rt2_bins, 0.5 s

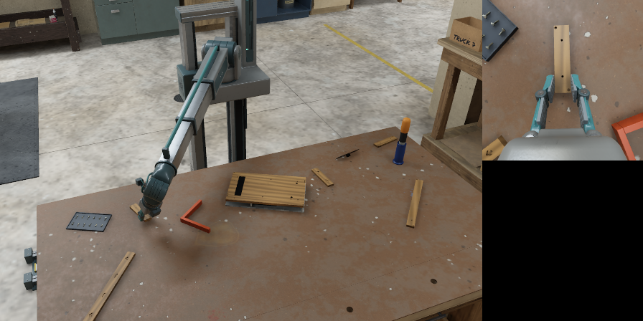R 700 -530 32, -50 -18 -85, -33 95 -1, 28. Base. Camera 2113 -634 1209, -78 27 -56, 34 94 -2

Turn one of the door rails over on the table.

0 123 127 159 152 59 124 202 128 128 128
